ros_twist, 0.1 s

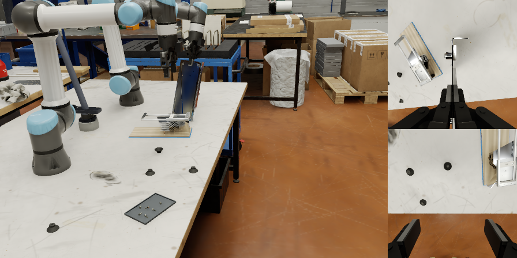R 525 -198 352, 0 0 -100, 0 100 0, 85. L 491 267 293, -13 -32 -94, 37 86 -35, 1. Camera 982 -1584 703, -24 89 -38, 97 24 -4

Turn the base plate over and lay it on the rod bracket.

right_twist: {linear: {x: 0.000, y: 0.000, z: 0.000}, angular: {x: 0.00, y: 0.00, z: 0.00}}
right_gripper: {position: 0.085}
left_twist: {linear: {x: 0.034, y: 0.060, z: 0.051}, angular: {x: 0.43, y: -0.28, z: -0.25}}
left_gripper: {position: 0.000}
